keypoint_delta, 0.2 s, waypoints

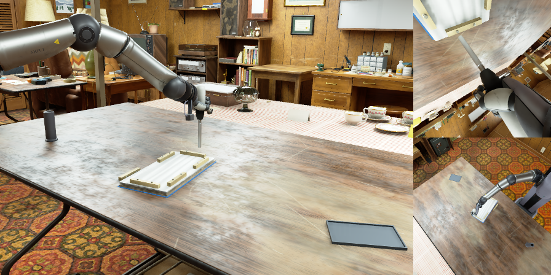R 31 257 1269, 92 19 34, -39 40 83, 0, tips 31 55 85, 17 30 59, 5 28 61, -8 28 59. Base. Camera 438, 0 27 96, 100 -1 0

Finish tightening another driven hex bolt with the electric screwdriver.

R499503499499501500499501500t498506497i501507486m500508482r499506479 B500500500
